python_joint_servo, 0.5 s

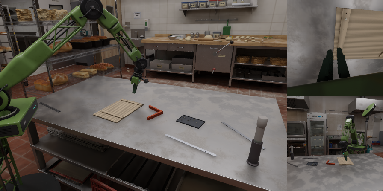R joints -14 49 95 11 46 -145, 844 223 76, -21 9 -97, -50 -87 2, 12. Torso joints 622. Base. Camera 585 -1094 601, 23 90 -38, 97 -26 -3
arm.servo_j([-0.236, 0.857, 1.664, 0.194, 0.809, -2.531])
arm.gripper.move(0.012)
torso.move(0.622)
base.move(0.000, 0.000, 0.000)

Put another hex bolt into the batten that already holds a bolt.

arm.servo_j([-0.174, 0.851, 1.689, -0.198, 0.572, -2.214])
arm.gripper.move(0.016)
